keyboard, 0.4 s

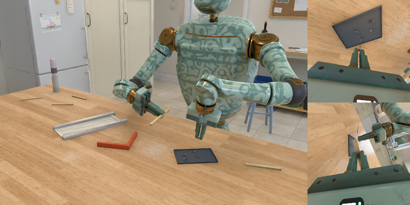R 31 403 999, 78 34 -53, 11 -90 -41, 11. L 175 451 907, -4 97 25, -89 -15 43, 6. Base. Camera 1286, 0 33 94, 100 -1 0

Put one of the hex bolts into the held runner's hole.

R> a13 f14 s12 i17 e4 j6 x11 L> a42 r26 w20 i11 q29 j9 x6
